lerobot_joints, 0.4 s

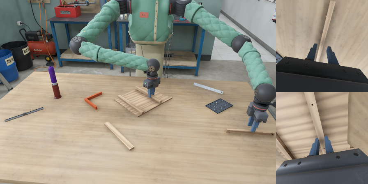R joints 69 25 -93 105 -112 84 35, 655 53 33, 0 -1 -100, -74 68 0, 18. L joints 62 47 -63 58 72 -84 -82, 932 586 48, -1 -1 -100, 100 1 -1, 33. Torso joints 709. Base. Camera 1798 81 760, -85 -9 -53, -10 99 0
{"right_j1.pos": 69.3, "right_j2.pos": 24.6, "right_j3.pos": -93.3, "right_j4.pos": 105.1, "right_j5.pos": -111.6, "right_j6.pos": 83.7, "right_j7.pos": 34.7, "right_grip.pos": 16, "left_j1.pos": 62.0, "left_j2.pos": 47.0, "left_j3.pos": -63.5, "left_j4.pos": 57.9, "left_j5.pos": 71.7, "left_j6.pos": -83.7, "left_j7.pos": -82.1, "left_grip.pos": 30, "t1.pos": 708.8, "forward.pos": 0.0, "left.pos": 0.0, "turn_left.pos": 0.0}

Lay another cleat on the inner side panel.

{"right_j1.pos": 68.9, "right_j2.pos": 24.7, "right_j3.pos": -93.2, "right_j4.pos": 104.8, "right_j5.pos": -111.8, "right_j6.pos": 83.2, "right_j7.pos": 35.0, "right_grip.pos": 1, "left_j1.pos": 62.0, "left_j2.pos": 47.0, "left_j3.pos": -63.5, "left_j4.pos": 57.9, "left_j5.pos": 71.7, "left_j6.pos": -83.7, "left_j7.pos": -82.1, "left_grip.pos": 30, "t1.pos": 708.8, "forward.pos": 0.0, "left.pos": 0.0, "turn_left.pos": 0.0}
